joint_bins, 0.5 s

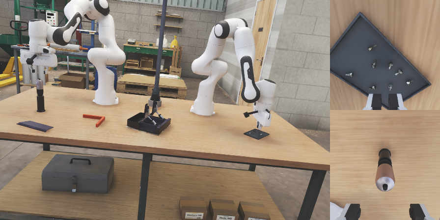R joints 19 -24 -65 144 -29 51 -23, 371 -677 244, 0 -1 -100, -1 -100 1, 60. L joints -4 23 -32 145 38 19 20, 388 656 49, 0 0 -100, -100 1 0, 8. Camera 1781 46 527, -95 2 -30, -1 99 10

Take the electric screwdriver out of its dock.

128 128 128 128 128 128 128 192 112 139 134 118 140 130 123 29
